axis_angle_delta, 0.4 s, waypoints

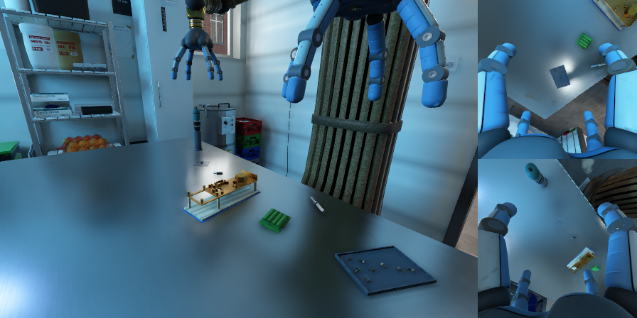R 477 -406 384, 0 0 -100, 0 100 0, 195, tips 0 -110 179, 109 0 179, 0 109 179, -109 0 179. L 606 331 340, 2 0 -100, 0 -100 0, 195, tips 0 110 179, 110 0 179, 0 -110 179, -110 0 179. Base. Camera 945 519 345, -57 -76 -32, -80 60 1

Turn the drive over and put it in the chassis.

right position: 0.0 0.0 0.0
left position: -0.5 0.3 -0.1; rotation: 0.16 0.89 0.43 0.3
base: 0.0 0.0 0.0
